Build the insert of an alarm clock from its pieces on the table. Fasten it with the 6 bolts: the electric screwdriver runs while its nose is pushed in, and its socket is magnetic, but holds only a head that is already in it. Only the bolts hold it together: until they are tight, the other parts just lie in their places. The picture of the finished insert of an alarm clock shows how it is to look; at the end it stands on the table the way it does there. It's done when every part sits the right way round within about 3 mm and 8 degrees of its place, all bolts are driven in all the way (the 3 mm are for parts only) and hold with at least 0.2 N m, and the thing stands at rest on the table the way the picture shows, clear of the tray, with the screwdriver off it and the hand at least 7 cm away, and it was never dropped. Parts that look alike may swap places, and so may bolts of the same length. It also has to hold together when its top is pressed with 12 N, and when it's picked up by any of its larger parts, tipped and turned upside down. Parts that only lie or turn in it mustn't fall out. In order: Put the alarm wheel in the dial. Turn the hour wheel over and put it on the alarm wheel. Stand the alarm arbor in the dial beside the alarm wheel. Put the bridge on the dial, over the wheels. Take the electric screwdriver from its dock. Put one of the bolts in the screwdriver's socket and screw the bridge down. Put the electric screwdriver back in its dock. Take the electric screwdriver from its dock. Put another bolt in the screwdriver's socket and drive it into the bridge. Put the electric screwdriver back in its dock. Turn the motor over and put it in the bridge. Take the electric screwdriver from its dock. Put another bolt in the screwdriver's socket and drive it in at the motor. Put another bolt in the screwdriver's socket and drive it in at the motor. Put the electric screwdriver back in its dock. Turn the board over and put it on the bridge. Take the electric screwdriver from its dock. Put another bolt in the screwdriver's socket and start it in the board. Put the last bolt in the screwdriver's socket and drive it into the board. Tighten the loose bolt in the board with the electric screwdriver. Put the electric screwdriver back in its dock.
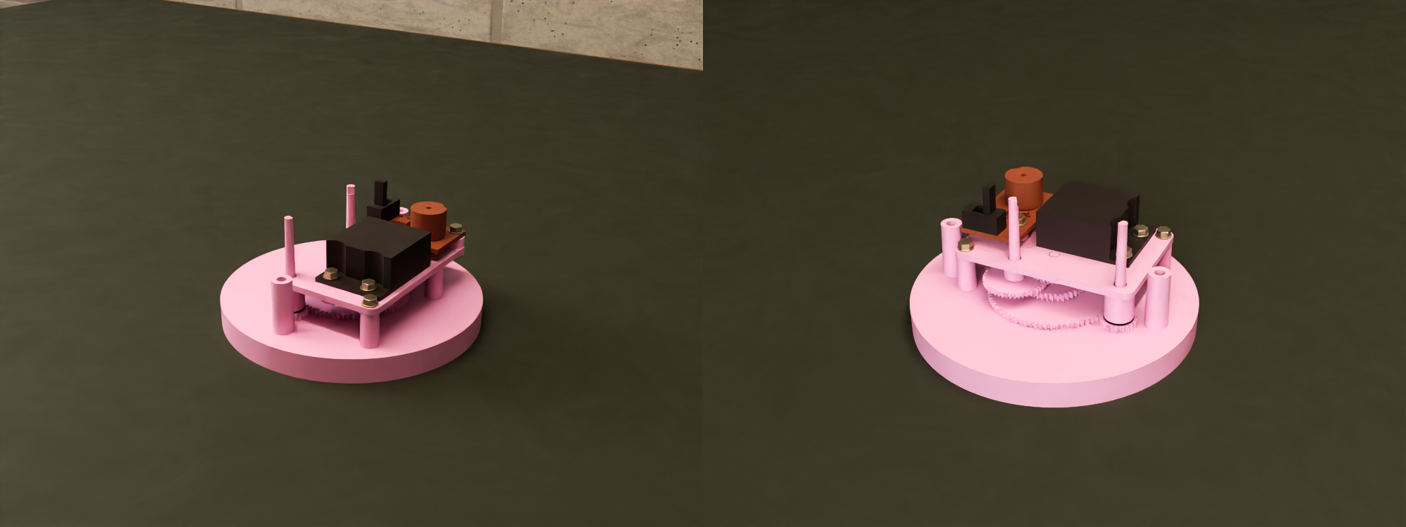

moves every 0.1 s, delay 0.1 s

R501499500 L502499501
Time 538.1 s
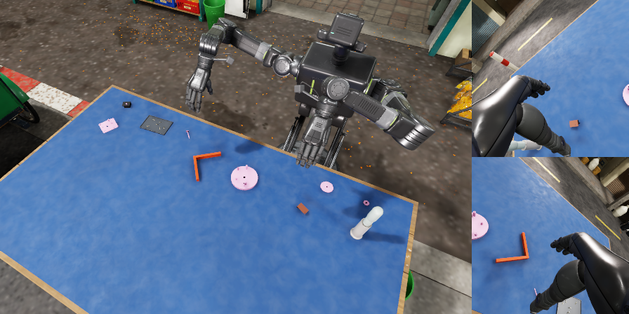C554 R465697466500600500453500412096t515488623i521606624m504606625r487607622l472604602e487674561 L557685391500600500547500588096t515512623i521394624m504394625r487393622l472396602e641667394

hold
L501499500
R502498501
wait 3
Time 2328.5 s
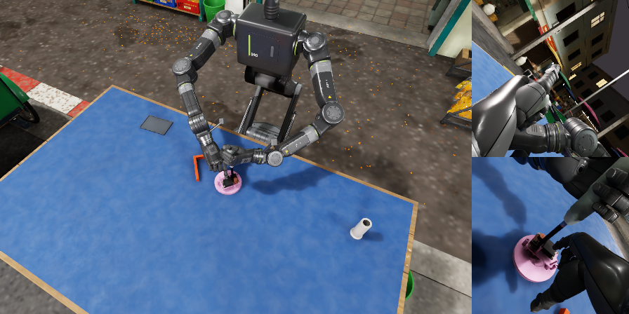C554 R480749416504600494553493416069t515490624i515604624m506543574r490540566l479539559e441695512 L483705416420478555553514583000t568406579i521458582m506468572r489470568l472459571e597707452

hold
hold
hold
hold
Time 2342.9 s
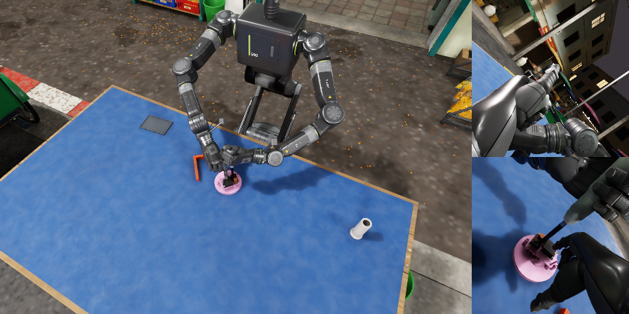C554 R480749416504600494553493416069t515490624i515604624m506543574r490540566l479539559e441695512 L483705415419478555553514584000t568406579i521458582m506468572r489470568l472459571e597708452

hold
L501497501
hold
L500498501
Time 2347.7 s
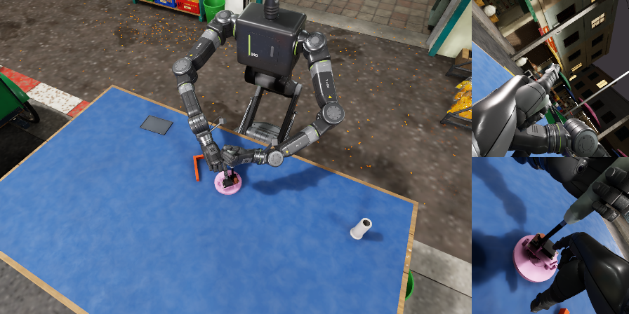C554 R480749416504600494553493416069t515490624i515604624m506543574r490540566l479539559e441695512 L483705415419478555553514584000t568406579i521458582m506468572r489470568l472459571e597708452

hold
L499498502
hold
L499498501
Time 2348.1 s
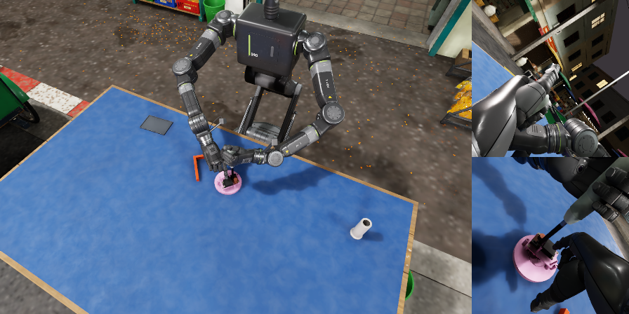C554 R480749416504600494553493416069t515490624i515604624m506543574r490540566l479539559e441695512 L483705415419478555553514584000t568406579i521458582m506468572r489470568l472459571e597708452

hold
hold
hold
L499499502
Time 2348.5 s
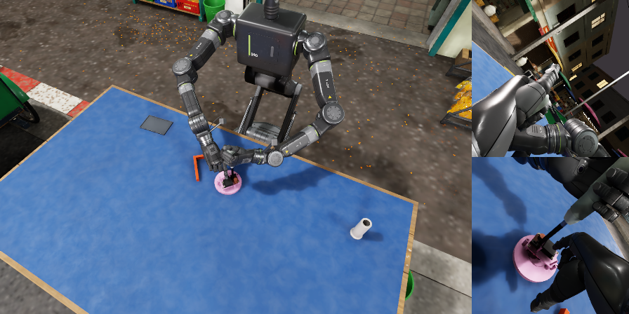C554 R480749416504600494553493416069t515490624i515604624m506543574r490540566l479539559e441695512 L483705415419478555553514584000t568406579i521458582m506468572r489470568l472459571e597708452

hold
hold
hold
hold
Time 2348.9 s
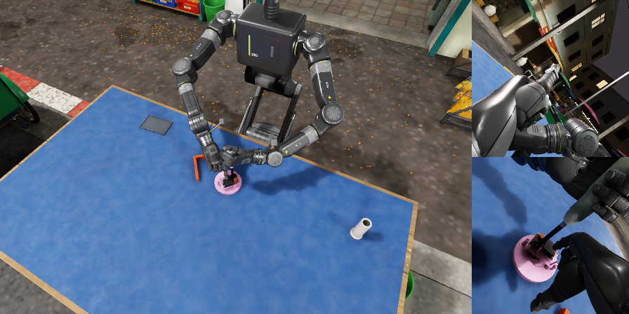C554 R480749416504600494553493416069t515490624i515604624m506543574r490540566l479539559e441695512 L483705415419477555553514584000t568406579i521458582m506468572r489470568l472459571e597708452

hold
hold
hold
hold
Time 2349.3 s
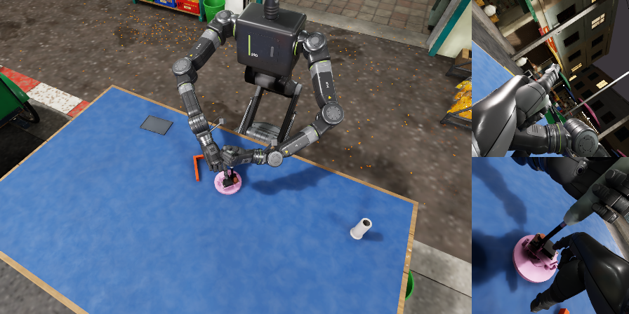C554 R480749416504600494553493416069t515490624i515604624m506543574r490540566l479539559e441695512 L483705415419477554553514584000t568406579i521458582m506468572r489470568l472459571e597708452

hold
hold
hold
hold
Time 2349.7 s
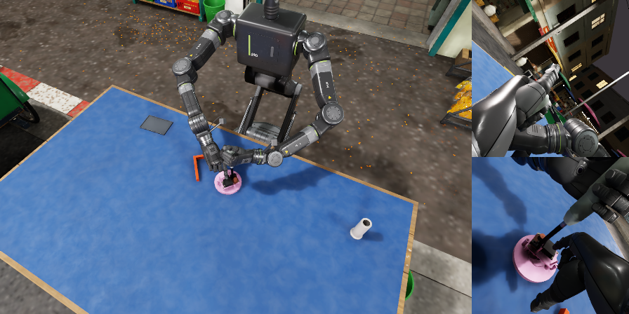C554 R480749416504600494553493416069t515490624i515604624m506543574r490540566l479539559e441695512 L483705415419477554553514584000t568406579i521458582m506468572r489470568l472459571e597708452

hold
hold
hold
hold
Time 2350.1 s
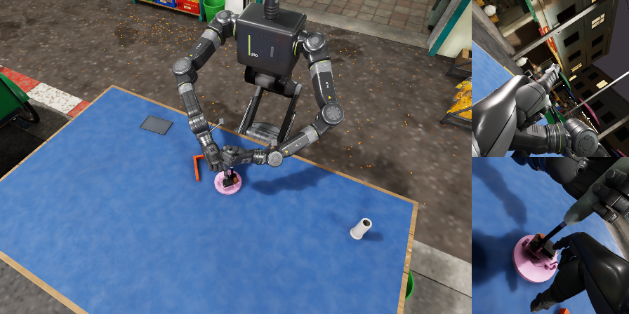C554 R480749416504600494553493416069t515490624i515604624m506543574r490540566l479539559e441695512 L483705415419477554553514584000t568406579i521458582m506468572r489470568l472459571e597708452

hold
hold
hold
hold
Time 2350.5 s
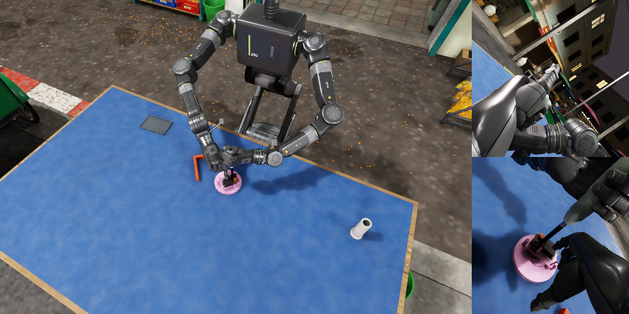C554 R480749416504600494553493416069t515490624i515604624m506543574r490540566l479539559e441695512 L483705415419477554553514584000t568406579i521458582m506468572r489470568l472459571e597708452

hold
hold
hold
hold
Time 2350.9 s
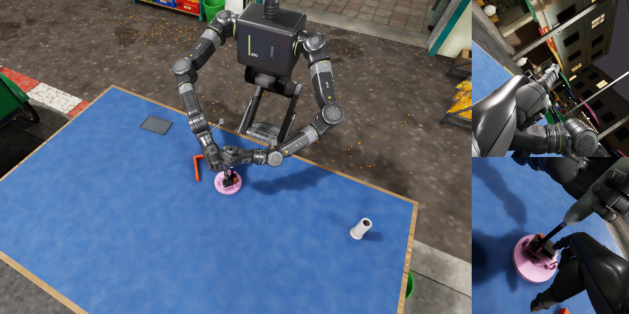C554 R480749416504600494553493416069t515490624i515604624m506543574r490540566l479539559e441695512 L483705415419477555553514584000t568406579i521458582m506468572r489470568l472459571e597708452

hold
hold
hold
hold
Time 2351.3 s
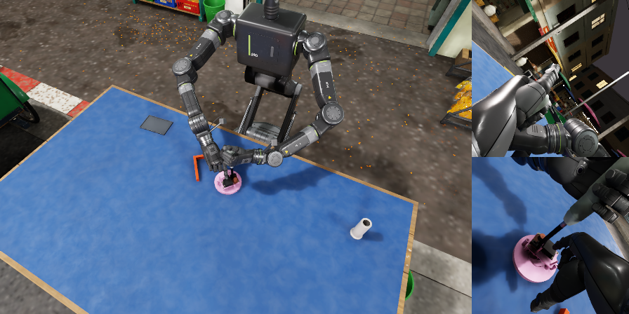C554 R480749416504600494553493416069t515490624i515604624m506543574r490540566l479539559e441695512 L483705415419477555553514584000t568406579i521458582m506468572r489470568l472459571e597708452

hold
hold
hold
hold
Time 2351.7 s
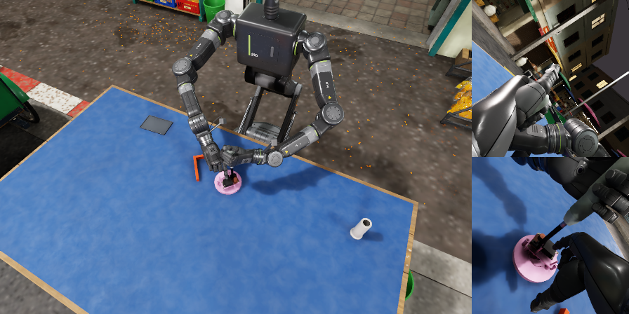C554 R480749416504600494553493416069t515490624i515604624m506543574r490540566l479539559e441695512 L483705415419477555553514584000t568406579i521458582m506468572r489470568l472459571e597708452

hold
hold
hold
hold
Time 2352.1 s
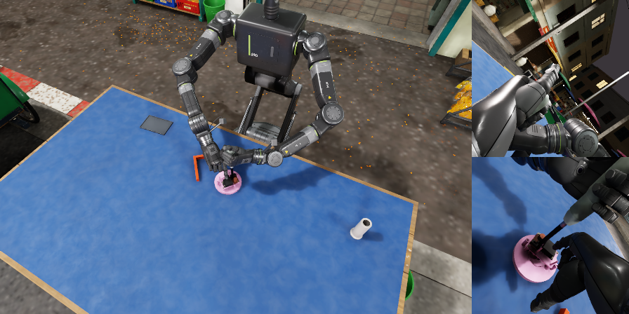C554 R480749416504600494553493416069t515490624i515604624m506543574r490540566l479539559e441695512 L483705415419477555553514584000t568406579i521458582m506468572r489470568l472459571e597708452

hold
hold
hold
hold
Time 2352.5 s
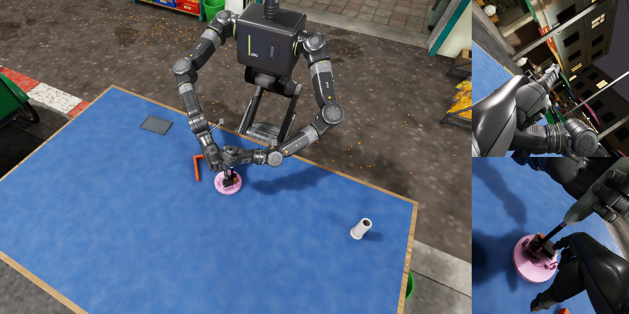C554 R480749416504600494553493416069t515490624i515604624m506543574r490540566l479539559e441695512 L483705415419477555553514584000t568406579i521458582m506468572r489470568l472459571e597708452

hold
hold
hold
hold
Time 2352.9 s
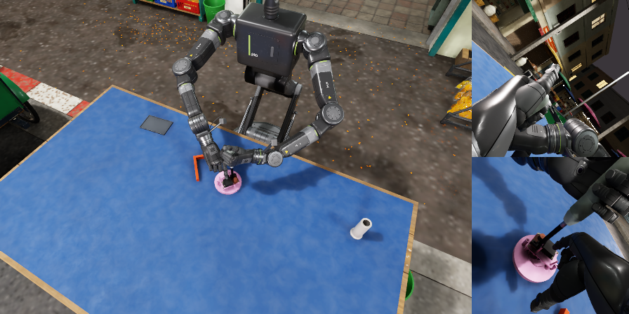C554 R480749416504600494553493416069t515490624i515604624m506543574r490540566l479539559e441695512 L483705415419477555553514584000t568406579i521458582m506468572r489470568l472459571e597708452

L500499502
L500501502
L500504502
L500507502
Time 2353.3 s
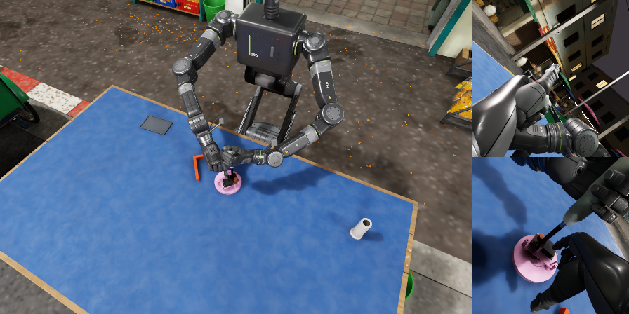C554 R480749416504600494553493416069t515490624i515604624m506543574r490540566l479539559e441695512 L483706415419477555553515584000t568406579i521458582m506468572r489470568l472459571e596708452

L500509501
hold
hold
hold
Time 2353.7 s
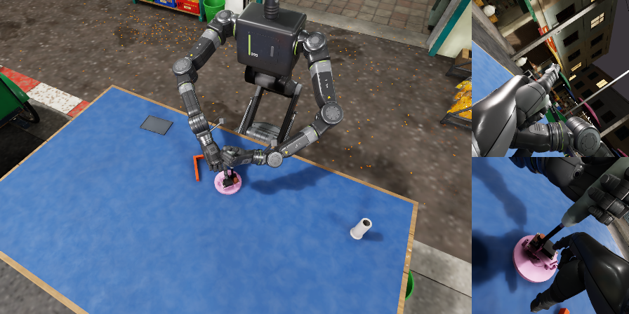C554 R480749416504600494553493416069t515490624i515604624m506543574r490540566l479539559e441695512 L483707416419478555553515584000t568406579i521458582m506468572r489470568l472459571e596708452

hold
hold
hold
L501505501
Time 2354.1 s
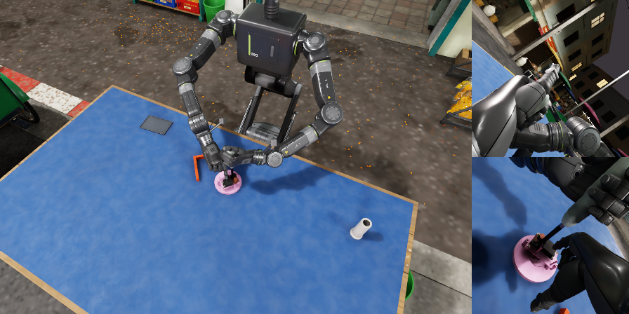C554 R480749416504600494553493416069t515490624i515604624m506543574r490540566l479539559e441695512 L483707415419478555553515584000t568406579i521458582m506468572r489470568l472459571e596708452

L501508501
L501510500
L500511500
L501513500
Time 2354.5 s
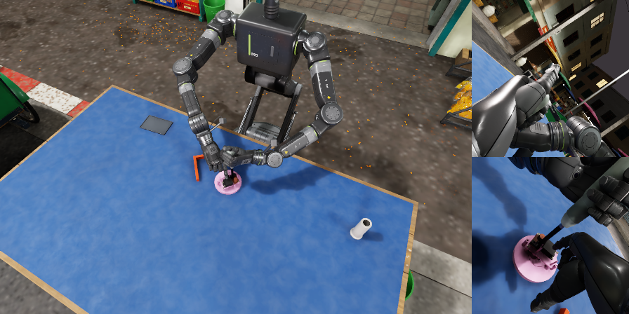C554 R480749416504600494553493416069t515490624i515604624m506543574r490540566l479539559e441695512 L483707416419478555553515584000t568406579i521458582m506468572r490470568l472459571e596709452

L501514500
Lr499498494
L501514499
L502515499
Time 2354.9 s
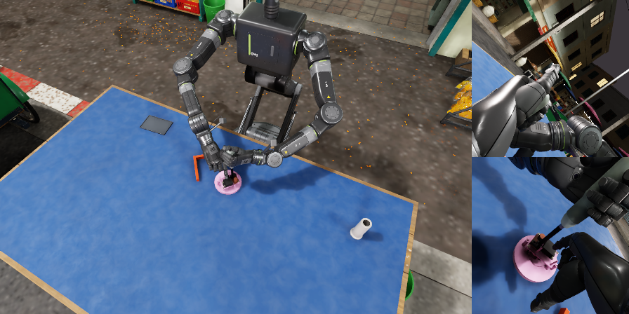C554 R480749416504600494553493416069t515490624i515604624m506543574r490540566l479539559e441695512 L483707416419479555553516583000t568406579i521458582m506468572r489470568l472459571e595708452

hold
hold
hold
hold
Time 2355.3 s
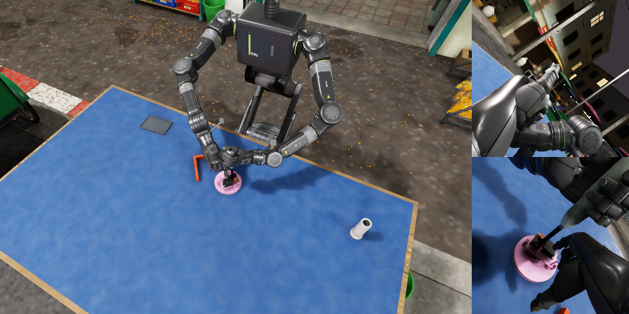C554 R480749416504600494553493416069t515490624i515604624m506543574r490540566l479539559e441695512 L483707416419479555553516583000t569406578i521458582m506468572r489470568l472459571e595709452

L502515499
hold
hold
hold
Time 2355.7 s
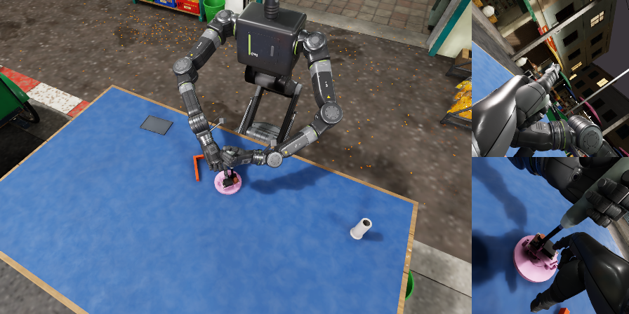C554 R480749416504600494553493416069t515490624i515604624m506543574r490540566l479539559e441695512 L483708416419479555553516583000t569406578i521458582m506468572r489470568l472459571e595709452

L501515499
L501515499
hold
hold
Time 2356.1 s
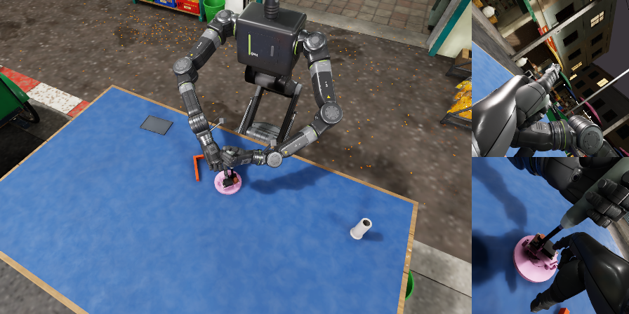C554 R480749416504600494553493416069t515490624i515604624m506543574r490540566l479539559e441695512 L482708416419480555553516583000t569406578i521458582m506468572r489470568l472459572e595709452

hold
L502516499
hold
hold
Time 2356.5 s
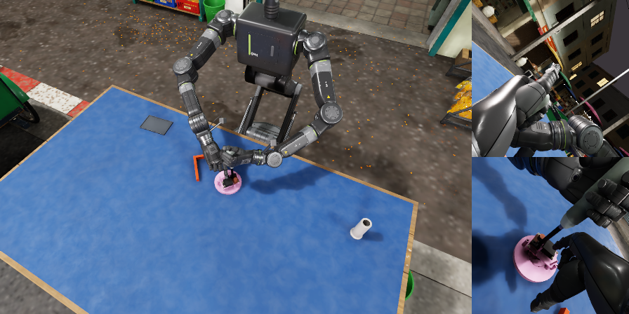C554 R480749416504600494553493416069t515490624i515604624m506543574r490540566l479539559e441695512 L482708416419480555553516583000t569406578i521458583m506468572r489470568l472459572e595709452

L502515498
hold
hold
L502516499
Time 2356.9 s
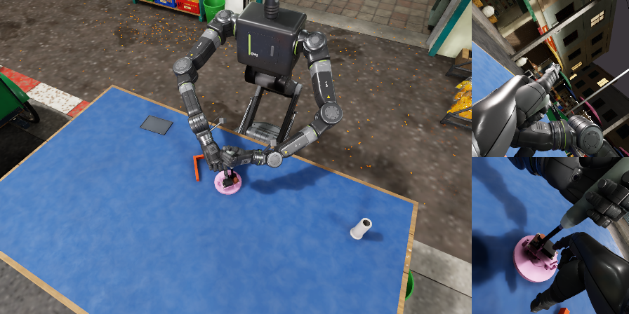C554 R480749416504600494553493416069t515490624i515604624m506543574r490540566l479539559e441695512 L482708416419480555553516583000t569406578i521458582m506468572r489470568l472459572e595709452

hold
hold
hold
hold
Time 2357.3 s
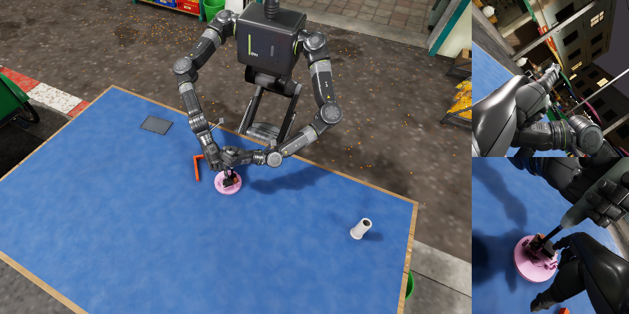C554 R480749416504600494553493416069t515490624i515604624m506543574r490540566l479539559e441695512 L482708416419480555553516583000t569406578i521458582m506468572r489470568l472459572e595709452

Le496512506
hold
hold
hold
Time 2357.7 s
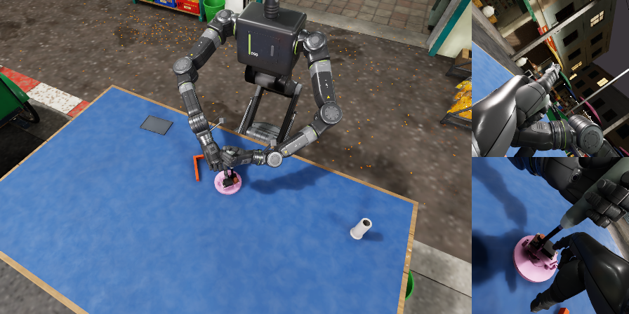C554 R480749416504600494553493416069t515490624i515604624m506543574r490540566l479539559e441695512 L482708416419480555553516583000t569406578i521458582m506468572r489470568l472459572e595709453

hold
hold
hold
hold
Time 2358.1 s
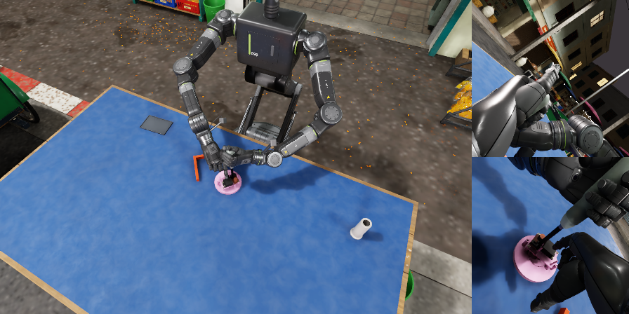C554 R480749416504600494553493416069t515490624i515604624m506543574r490540566l479539559e442695512 L482708416419480555553516583000t569406578i521458583m506468572r489470568l472459572e595710453

hold
hold
hold
hold
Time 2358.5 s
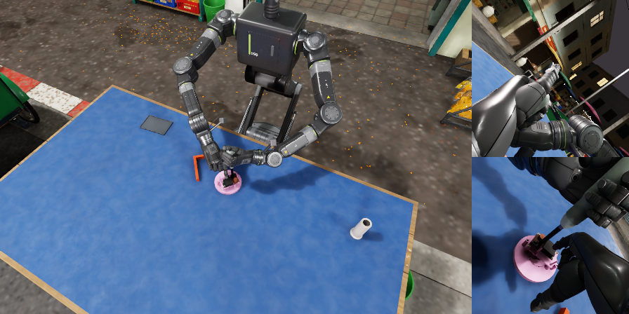C554 R480749416504600494553493416069t515490624i515604624m506543574r490540566l479539559e441695512 L482708416419480555553516583000t569406578i521458583m506468572r489470568l472459572e595710453

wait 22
L502515498
L502512498
L502506498
L502502498
L501497499
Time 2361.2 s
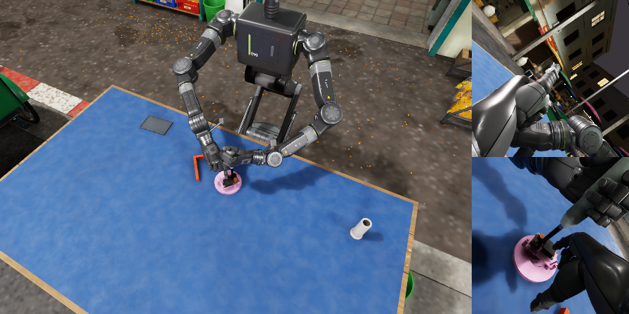C554 R480749416504600494553493416069t515490624i515604624m506543574r490540566l479539559e441695512 L482707416419479555553515584000t569406579i521458582m506468572r489470568l472459572e596709453

L501496500
L501498501
hold
hold
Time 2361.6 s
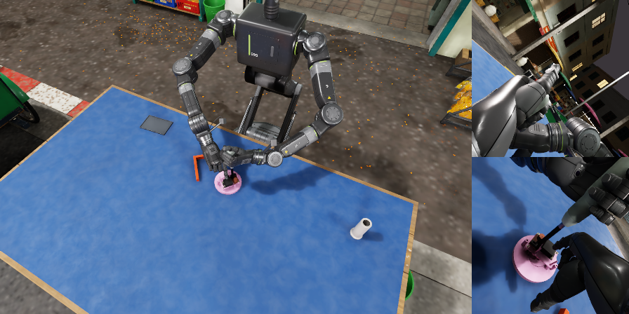C554 R480749416504600494553493416069t515490624i515604624m506543574r490540566l479539559e441694512 L483706415419478554553514584000t568406579i521458582m506468572r489471567l472459571e596709453

hold
hold
hold
L500499501
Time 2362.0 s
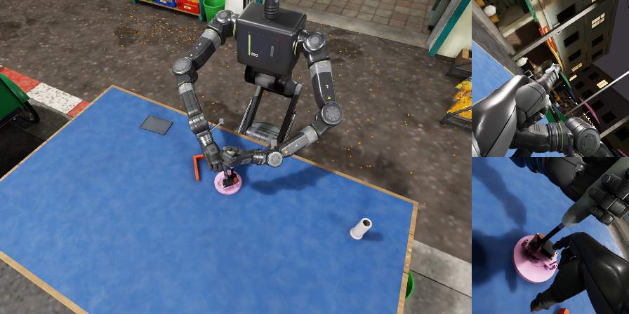C554 R480749416504600494553493416069t515490624i515604624m506543574r490540566l479539559e441694512 L483706415419478555553514584000t568406579i521458582m506468572r489471567l472459571e596709453

L500498501
L501496501
hold
hold
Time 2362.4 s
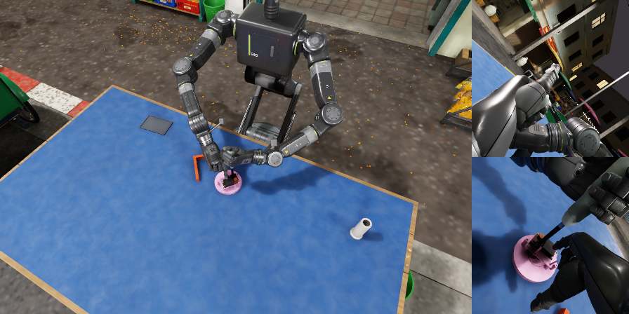C554 R480749416504600494553493416069t515490624i515604624m506543574r490540566l479539559e441694512 L483706415419478554553514584000t568406579i521458582m506468571r489471567l472459571e597709453

hold
hold
L499497502
hold
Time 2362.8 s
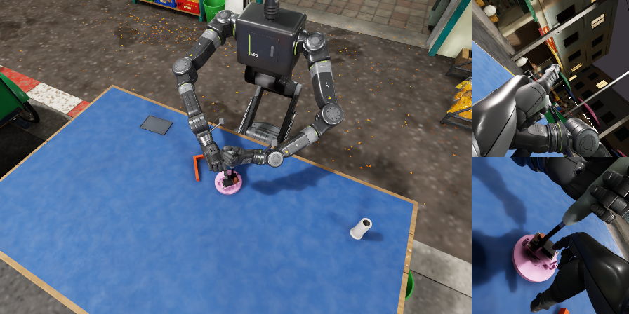C554 R480749416504600494553493416069t515490624i515604624m506543574r490540566l479539559e441694512 L483706415419477555553514584000t568406579i521458582m506468571r489471567l472459571e597709453

hold
hold
L500498502
hold
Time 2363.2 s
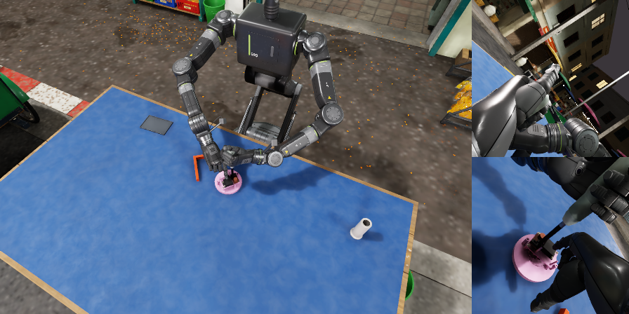C554 R480749416504600494553493416069t515490624i515604624m506543574r490540566l479539559e441694512 L483705415419477555553514584000t568406579i521458582m506468571r489471567l472459571e597709453

hold
hold
hold
hold
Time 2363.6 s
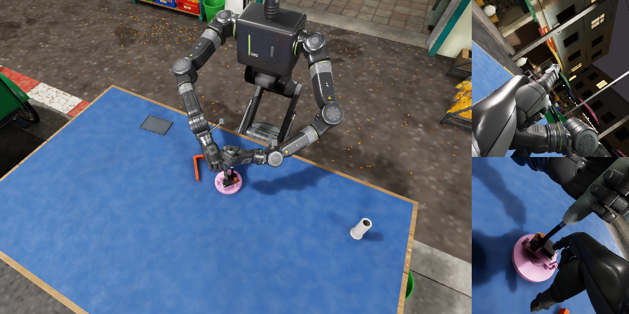C554 R480749416504600494553493416069t515490624i515604624m506543574r490540566l479539559e441694512 L483705415419477555553514584000t568406579i521458582m506468571r489471567l472459571e597709453

hold
hold
hold
hold
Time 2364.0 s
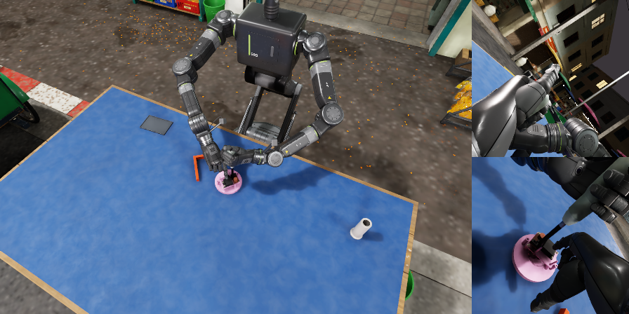C554 R480749416504600494553493416069t515490624i515604624m506543574r490540566l479539559e441694512 L483705415419477555553514584000t568406579i521458582m506468571r489471567l472459571e597709453

hold
hold
hold
hold
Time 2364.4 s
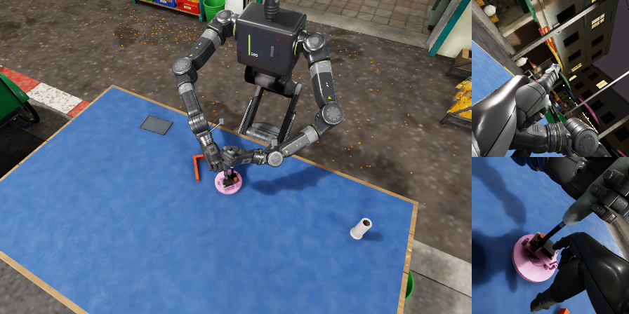C554 R480749416504600494553493416069t515490624i515604624m506543574r490540566l479539559e441694512 L483705415419477555553514584000t568406579i521458582m506468571r489471567l472459571e597709453

hold
hold
hold
hold
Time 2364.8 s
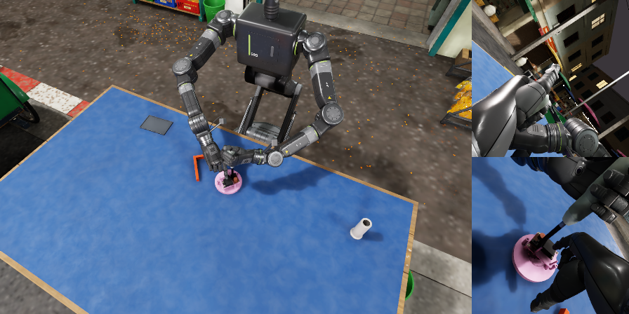C554 R480749416504600494553493416069t515490624i515604624m506543574r490540566l479539559e441694512 L483705415419477555553514584000t568406579i521458582m506468571r489471567l472459571e597709453

hold
hold
hold
hold
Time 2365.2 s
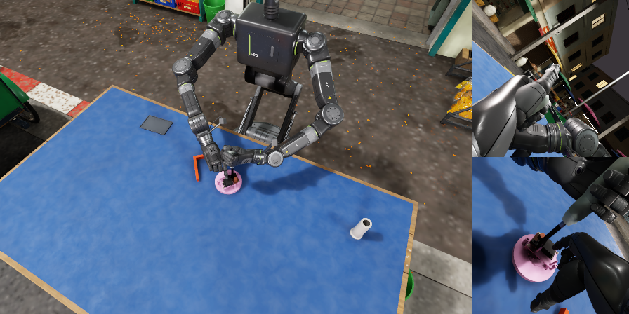C554 R480749416504600494553493416069t515490624i515604624m506543574r490540566l479539559e441694512 L483706415419477555553514584000t568406579i521458582m506468571r489471567l472459571e597709453

hold
hold
hold
hold
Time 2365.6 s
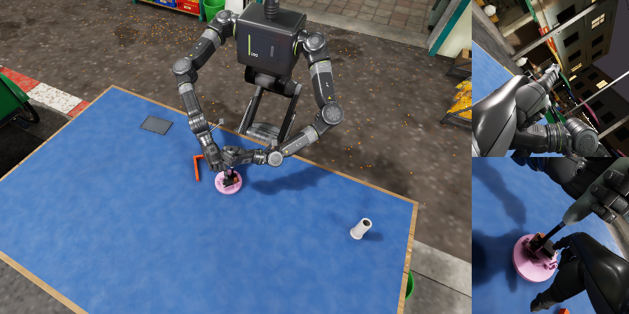C554 R480749416504600494553493416069t515490624i515604624m506543574r490540566l479539559e441694512 L483706415419477555553514584000t568406579i521458582m506468571r489471567l472459571e597709453

hold
hold
hold
hold
